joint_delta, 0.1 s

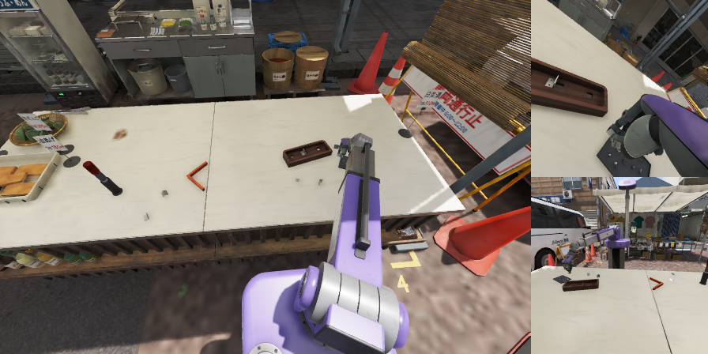R joints 27 78 146 13 -41 -21, 716 -290 857, 3 0 -100, 97 -23 3, 0, tips 16 42 122, 24 58 122, 6 54 123, -8 29 67, -17 31 60. Torso joints 683. Base. Head -5 54. Camera 29 164 1653, 58 -5 -81, -9 -100 0

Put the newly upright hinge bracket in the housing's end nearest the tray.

R435500517253521884501t501505499i500498500m500497499r500500499l501500501
